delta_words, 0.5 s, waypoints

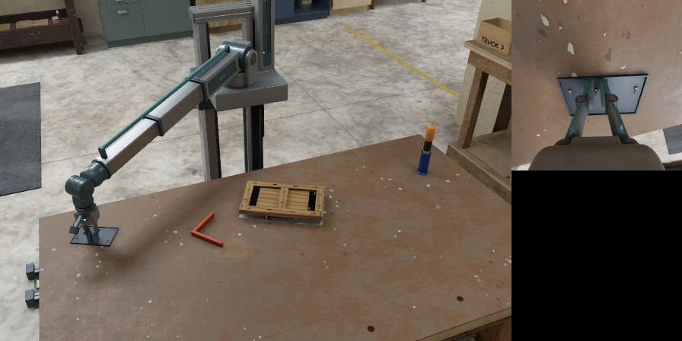R -603 1191 1328, -1 100 1, -99 -1 12, 11. Base. Camera 1209, -1 56 83, 100 2 0

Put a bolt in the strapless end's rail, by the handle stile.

R down 1 tipaway 0 close 11 B500500500
